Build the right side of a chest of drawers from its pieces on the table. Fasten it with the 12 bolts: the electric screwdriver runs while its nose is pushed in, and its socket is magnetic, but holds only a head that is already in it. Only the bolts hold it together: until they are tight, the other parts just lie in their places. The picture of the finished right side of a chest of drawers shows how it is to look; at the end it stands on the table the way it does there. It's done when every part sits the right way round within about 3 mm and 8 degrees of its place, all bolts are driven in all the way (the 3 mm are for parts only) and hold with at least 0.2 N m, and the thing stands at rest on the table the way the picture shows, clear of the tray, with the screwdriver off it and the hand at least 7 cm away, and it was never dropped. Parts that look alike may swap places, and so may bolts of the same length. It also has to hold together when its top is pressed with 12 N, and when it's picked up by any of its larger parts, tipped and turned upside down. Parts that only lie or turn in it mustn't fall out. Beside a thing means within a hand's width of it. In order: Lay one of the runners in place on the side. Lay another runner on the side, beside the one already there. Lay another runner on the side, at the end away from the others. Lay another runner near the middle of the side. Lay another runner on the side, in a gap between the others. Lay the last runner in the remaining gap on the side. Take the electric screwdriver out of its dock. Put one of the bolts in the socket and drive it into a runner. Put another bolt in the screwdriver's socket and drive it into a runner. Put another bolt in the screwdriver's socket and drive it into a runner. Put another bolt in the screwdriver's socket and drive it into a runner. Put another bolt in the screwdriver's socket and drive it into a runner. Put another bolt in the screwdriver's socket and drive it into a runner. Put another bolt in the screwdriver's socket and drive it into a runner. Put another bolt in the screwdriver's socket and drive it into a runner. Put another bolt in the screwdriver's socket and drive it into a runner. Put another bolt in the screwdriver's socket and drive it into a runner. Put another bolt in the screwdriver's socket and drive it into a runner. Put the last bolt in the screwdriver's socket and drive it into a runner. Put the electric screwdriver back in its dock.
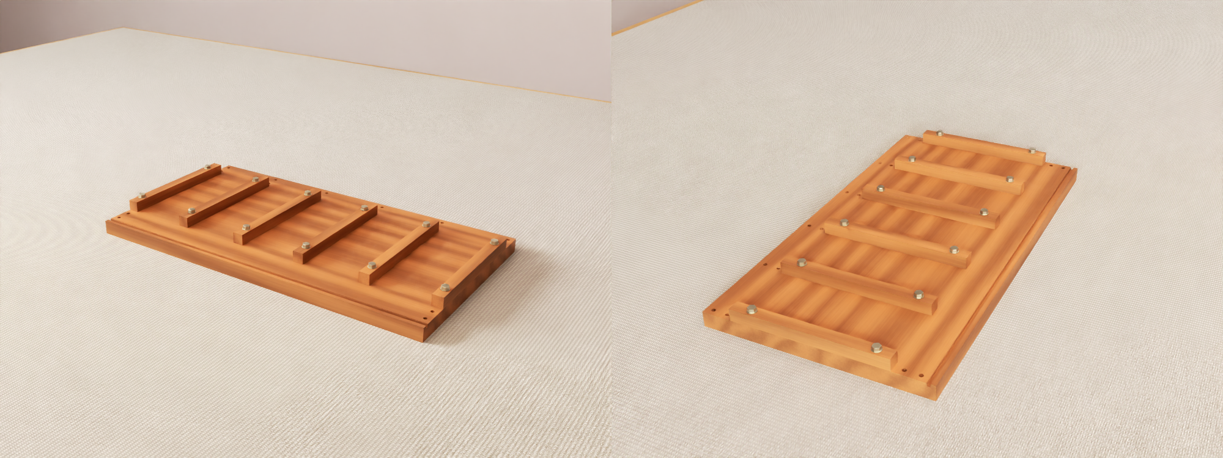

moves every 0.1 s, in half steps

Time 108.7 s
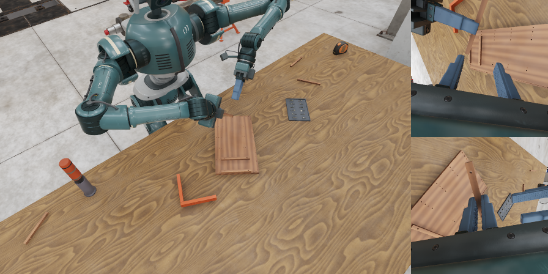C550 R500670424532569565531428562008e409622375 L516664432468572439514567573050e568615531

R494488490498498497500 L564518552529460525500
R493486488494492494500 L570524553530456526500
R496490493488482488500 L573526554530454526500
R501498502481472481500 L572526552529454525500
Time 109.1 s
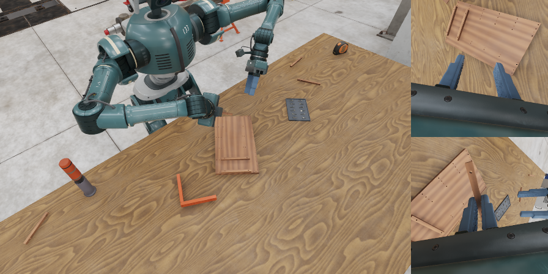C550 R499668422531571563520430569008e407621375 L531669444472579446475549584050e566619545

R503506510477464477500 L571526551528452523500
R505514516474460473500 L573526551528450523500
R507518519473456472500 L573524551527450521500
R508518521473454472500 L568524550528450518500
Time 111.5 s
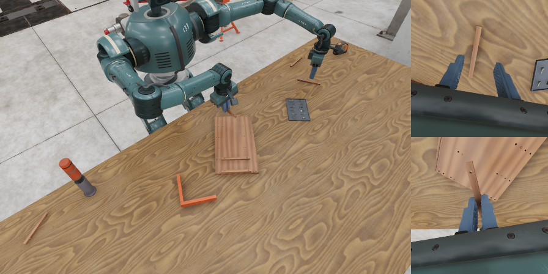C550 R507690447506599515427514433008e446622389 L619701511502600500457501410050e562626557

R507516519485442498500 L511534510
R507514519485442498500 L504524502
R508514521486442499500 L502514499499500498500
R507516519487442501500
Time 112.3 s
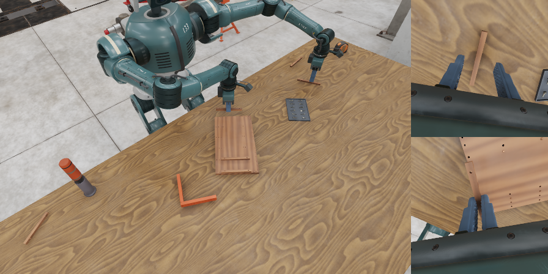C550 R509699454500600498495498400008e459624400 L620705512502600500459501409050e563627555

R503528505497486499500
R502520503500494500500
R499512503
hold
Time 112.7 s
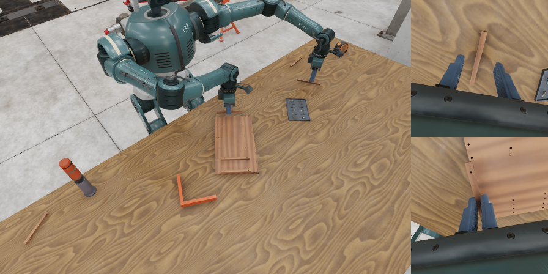C550 R510703455500600498500498400008e461626402 L620705512502600500459501409050e563627555

hold
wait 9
R503502501
R504506500
R509512499
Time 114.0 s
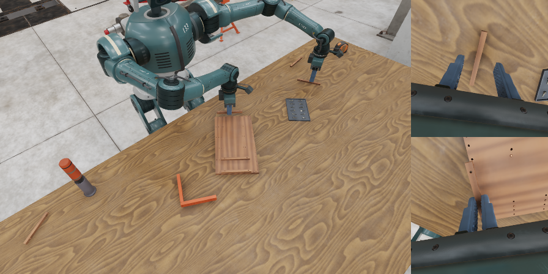C550 R510703455500600498499498400008e461626402 L620705512502600500459501409050e563627555

R513516502
R512518500
R511520498
R506518499
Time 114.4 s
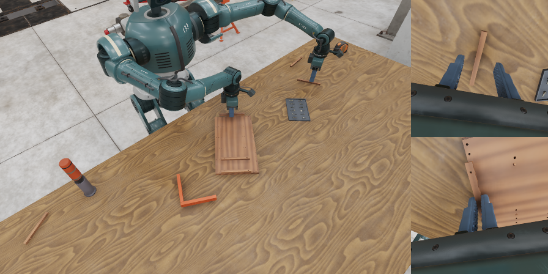C550 R513707455500600498499498400008e462629404 L620705512502600500459501409050e563627555

R503512498
R502508499
R500506500
R500504500
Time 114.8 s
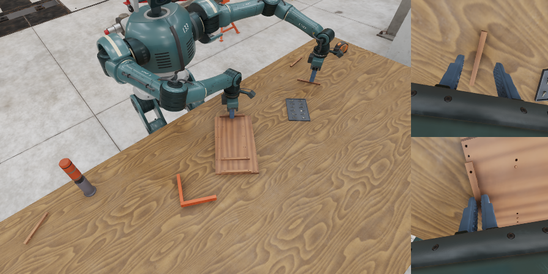C550 R513709454500600498499498400008e462630404 L620705512502600500459501409050e563627555

R502504499
R502504499
R500504500
R500506500
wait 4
R500506500
hold
hold
hold
R500504500
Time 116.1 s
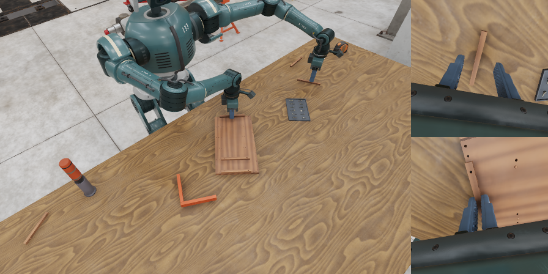C550 R513710454500600498499498400008e462631404 L620705512502600500459501409050e563627555

R500502500500500500514
R500500500500500500508
hold
hold
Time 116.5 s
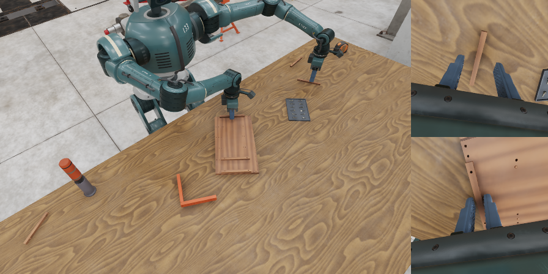C550 R513710454500600498499498400016e462631404 L620705512502600500459501409050e563627555

hold
R500498500
R500494500500500500524
R500488500
R500480500
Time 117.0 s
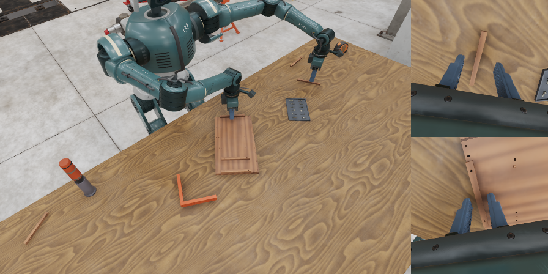C550 R513708454501600498499498400031e462630404 L620705512502600500459501409050e563627555

R499474503
R499474503
R498480501
R499488498
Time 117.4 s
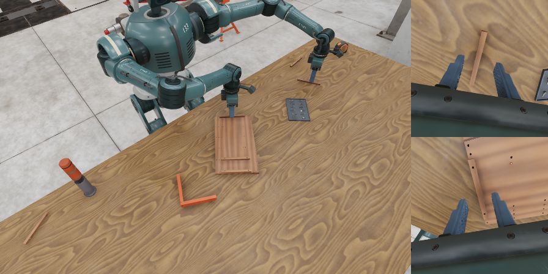C550 R513703455501600498499498400040e462627403 L620705512502600500459501409050e563627555

R500494500
hold
hold
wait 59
L500500500500500500474
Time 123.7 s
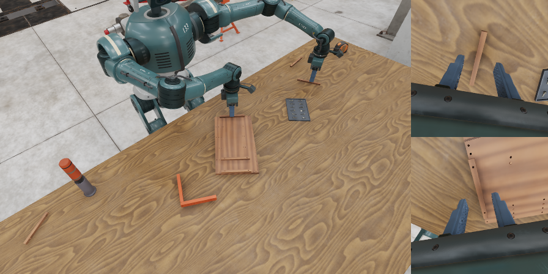C550 R513702455500600498499498400040e462627403 L620705512502600500459501409050e563627555

L503504498
L508506498
L511510495
L514516496
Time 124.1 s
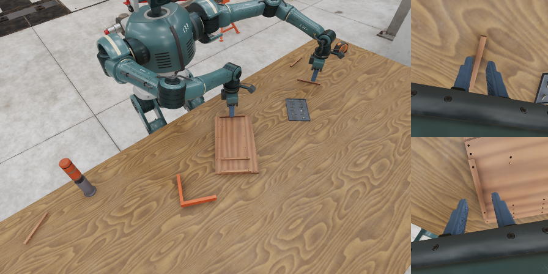C550 R513702455500600498499498400040e462627403 L622707511502600500459501409024e564627553

L513520494
L511522495
L508520498
L503516501
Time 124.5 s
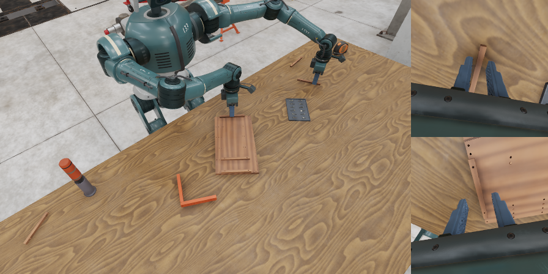C550 R513702455500600498499498400040e462626403 L624712511502600500459501409024e565629549

L500512500
L500508500
hold
hold
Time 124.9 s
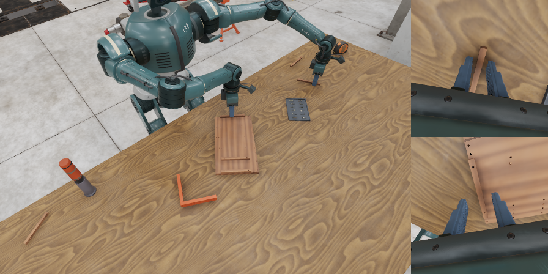C550 R513702455500600498499498400040e462626403 L624713511502600500459501409024e565629548

L500500500500498500476
hold
L500500500500500500500
hold
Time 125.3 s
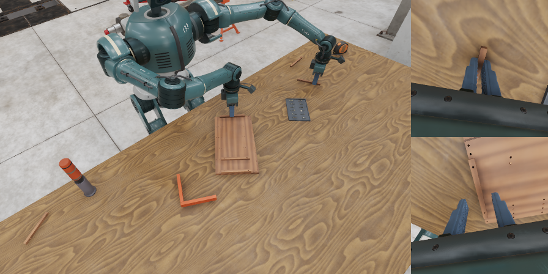C550 R513702455500600498499498400040e462627403 L624713511502600500459501409009e565629548

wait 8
L500498500
L500492500
L497482499
L495466499500504500500
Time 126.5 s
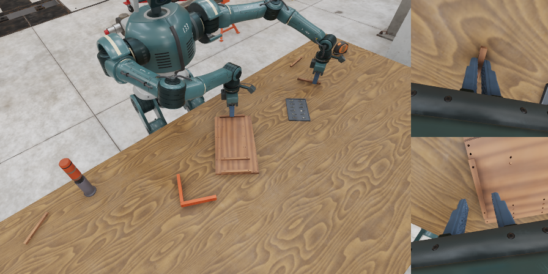C550 R513702455500600498499498400040e462627403 L624712511502600500459501409009e565629549

L487456494498508501500
L475454485498518504500
L460460473496532505500
L445472463492544507500
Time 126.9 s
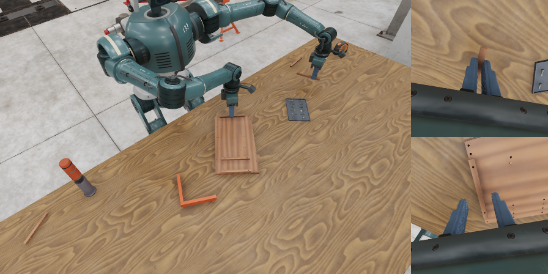C550 R513702455500600498499498400040e462627403 L618702507501600498446499416009e563627554

L433482459491552508500
L429484457489556509500
L429484457488556507500
L427482458487556506500
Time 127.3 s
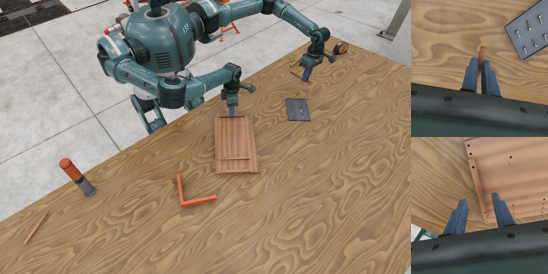C550 R513702455500600498499498400040e462627403 L603698498493599492418490444009e561626558

L426482456485556507500
L428482455484556505500
L429484452483556503500
L430484454483554503500
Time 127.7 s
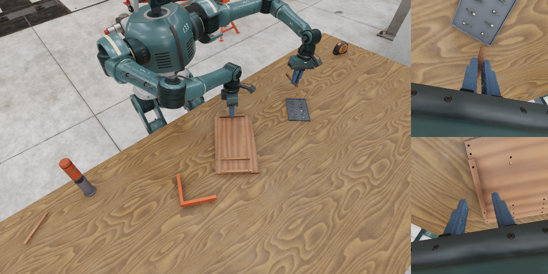C550 R513702455500600498499498400040e462627403 L587694488486598485402483485009e560626560

L430482454483554503500
L429484457480554503500
R499498498 L426486456479556501500e503492493
R501490497 L425486457478554499500
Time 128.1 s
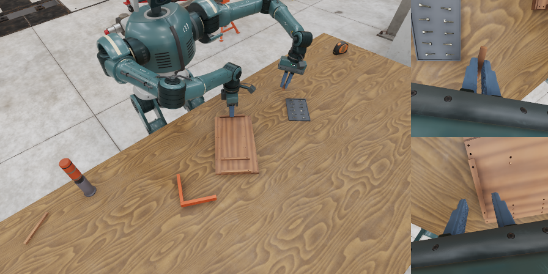C550 R513702455500600498499498400040e462626403 L574691479478595480404483523009e561626559

R498480492502504499504 L424486455478554499500
R491466485504510495500 L425484454476554498500
R483452473508516490500 L427482453475552497500
R475444459517522485500 L429482452475552497500
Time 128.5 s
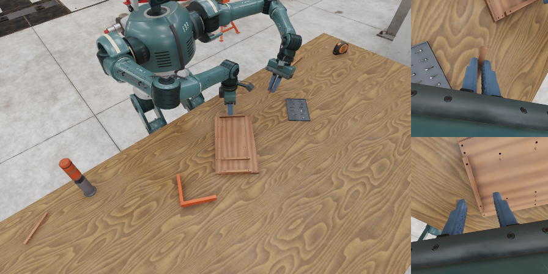C550 R511697452503600500494500400044e457622398 L558687469470592474422492562009e563626555

R467444450522530482500 L431484453475550497500e511494472
R462442446524534481500e394492429 L430482454472550496500
R461444447525534480500 L427482458471550494500e510494470
R460446442528534481500e376508447 L427484460470550493500
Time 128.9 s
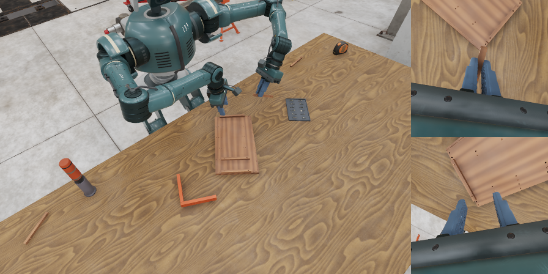C550 R503683440521597515471521407044e434620382 L540684458461587469455512589009e565626549

R464444437529534482500 L426484459470548493500e511492465
R464446437531534486500 L427486458470548493500
R466440441534532486500 L433480454469548491500
R463444443535530488500 L433484452468546489500e510500447
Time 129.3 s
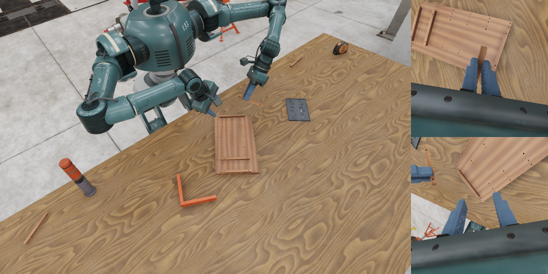C550 R496670427538588530453546425044e407621375 L525680448455582465491535593009e568625540

R464442445533528489500e392520503 L436482448466546490500
R465446451533526489500 L430480451465546489500e507500442
R473460460530522491500e427520511 L429482457465544489500
R490478476520516495500 L430480458462544488500e502498442
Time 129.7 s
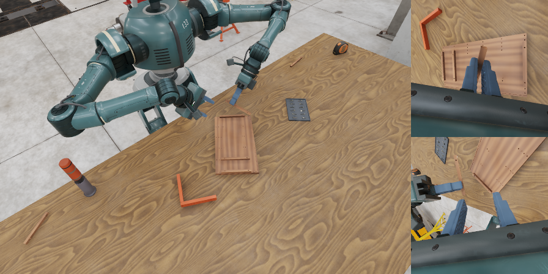C550 R489658416552575541445566448044e386624376 L510675437449576461525557578009e569626527

R505502492513508499500 L433486459465542489500
R519514507506504499500 L440482459468536489500
R522528517 L447488467471530492500
R521532520 L463492478480520494500
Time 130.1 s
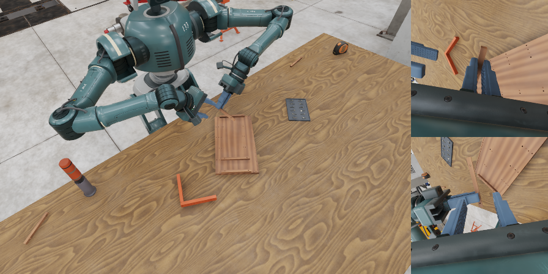C550 R491661417554572543443569455044e387627376 L496672428443571458550570552009e569627515

R518526515 L479496489488510496500
R512516509 L492498495495504499500
R508508505
hold
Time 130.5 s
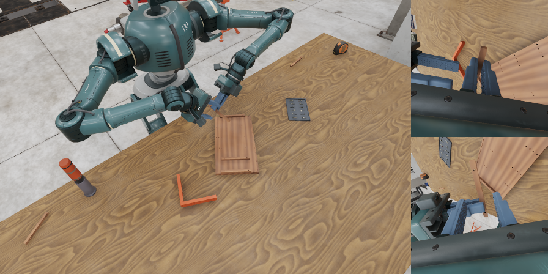C550 R494665419554572543443569455044e391629376 L493672427443570457553572545009e569627513

hold
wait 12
R500502500500500500480
R504504502
R508506505
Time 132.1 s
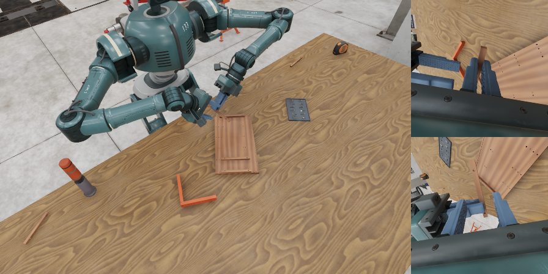C550 R495665419554572543443569455044e391629376 L494672427443570457553572545009e569627513

R511512507
R514518508498500501500
R515520510
R513520511
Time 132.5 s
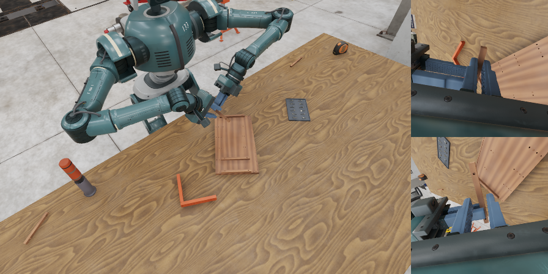C550 R498668421554573542443568454024e395630375 L494672427443570457553572545009e569627513

R511516510
R510512508
R506510506
hold
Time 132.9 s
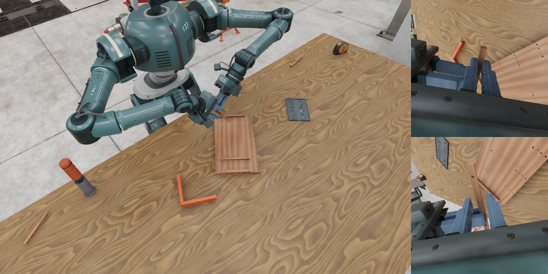C550 R500671423554573543443568455024e397632375 L494672427443570457553572545009e569627513

R500502500
R500500500498500501476
hold
R500500500500500500500
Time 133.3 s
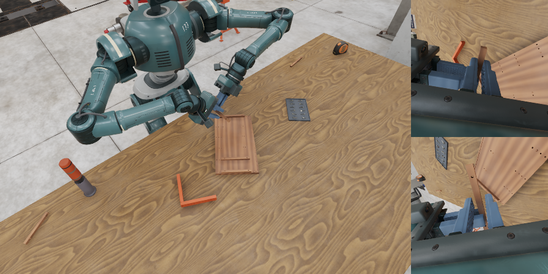C550 R500671423553573542443568454016e398632375 L494672427443570457553572545009e569627513

hold
hold
hold
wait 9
L501498502500500500522
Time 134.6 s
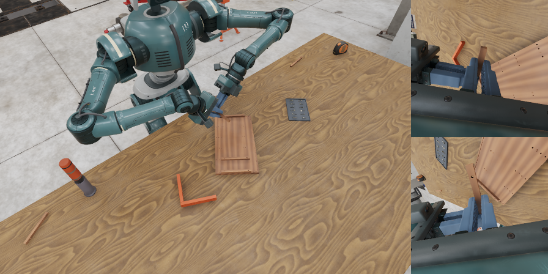C550 R500672423553573542443568454008e398632375 L493672427443570457553572545009e569627513

hold
L500500500
hold
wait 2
L501498502
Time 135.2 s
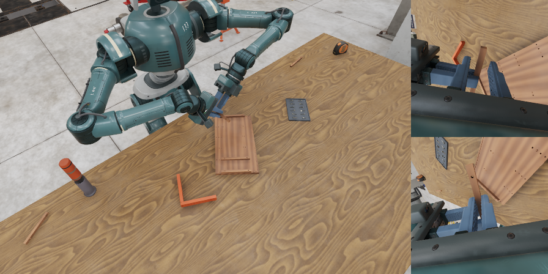C550 R500672423553573542443568454008e398632375 L494672427443570457553572545031e569627513

L503492505
L511484510
L525474518
L537466529503498501526
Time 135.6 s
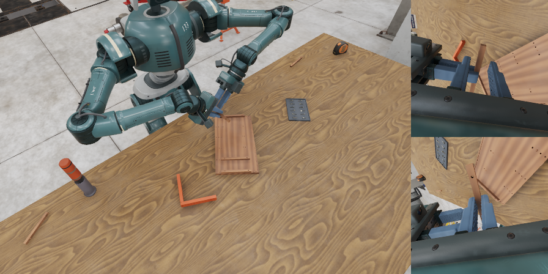C550 R500672423553573542443568454008e398632375 L496668429443570457553572545031e569626517

L548468544509496504500
R500498500 L557476555516492504500
R495494496 L565494564522488505500
R491490494501502502500 L568510569529484508500
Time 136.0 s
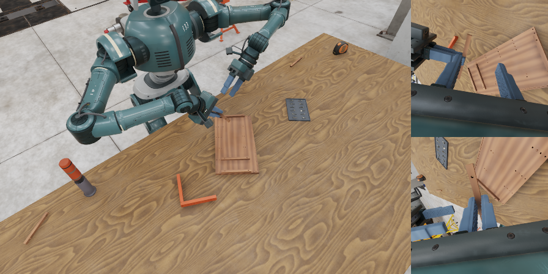C550 R499671422553573542443568454008e397632375 L508664441443572461548568556057e569625532

R490488492503506505500 L571522574533482508500
R491488489505512511500 L573528577535480507500e484496573
R498496492510522520500 L574530579534480505500
R505508497511530526500 L576528578534480505500
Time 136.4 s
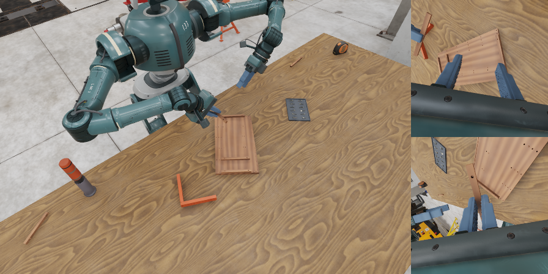C550 R498669421551576540433565463008e397628375 L524669457444577471535554576057e565624548

R512520500514536531500 L576528575535480504500
R518524503514542534500 L574526572534478503500
R521526504514544534500 L573526570533478501500
R521524504513546532500 L572526573533478501500
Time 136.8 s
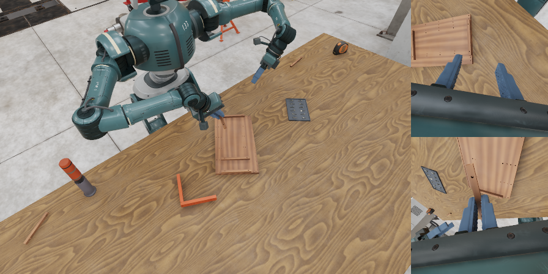C550 R501674421542584534412548492008e406626375 L540674474445582481520534592057e561624559

R520524506511546530500 L569524575533478501500
R519522507510546531500e553480506 L570522577534478498500
R518522506509548530500 L573522577534476498500e487504522
R518522503508550528500e548484510 L573524575533476496500
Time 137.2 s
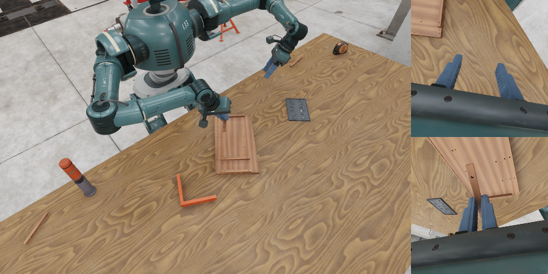C550 R505679422533590528407526527008e417623376 L555679490448585492503511599057e558624565

R516526504507550526500 L572524573532476495500
R516524507504550526500 L574520572531476493500
R513526506504550526500 L572520573531478493500
R515524502503552524500 L575522574531478493500
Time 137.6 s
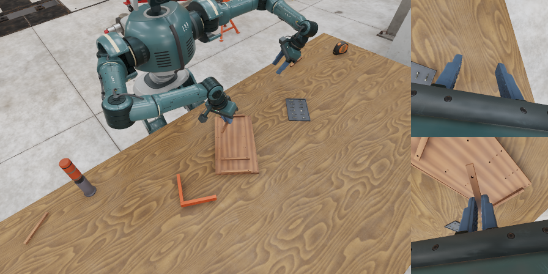C550 R509684424524595521421506561008e428621380 L571683507451587503485488598057e556625567

R517524501500552523500 L575522574530476491500
R518522503497552523500 L575522576531476490500
R518522503496554521500 L573520577530476489500
R517524501495554519500 L570516577529478487500
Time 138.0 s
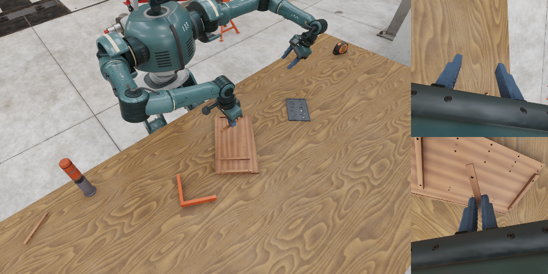C550 R513690424514598512451496587008e439620384 L586688524455588514467469589057e557626565

R517524501495554519500 L569518580529478487500
R516524504494552518500e546498530 L571522578528476485500e512498481
R515528505494546513500 L572526576528476485500
R511532503495538510500 L570528570527478483500
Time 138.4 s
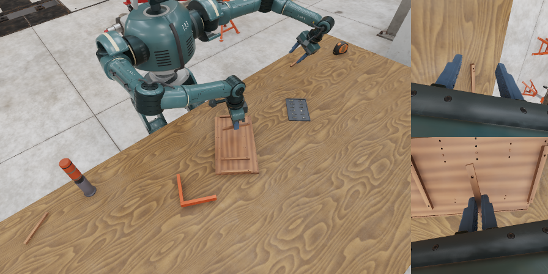C550 R516695424504600505488496599008e448620391 L601692541459588525448455573057e559626561

R507534500495524508500 L558532556524482485500
R506530499498514504500 L547534542518488487500
R502522499498506501500 L530536526511494491500e513506471
R500514500 L514534512506496494500
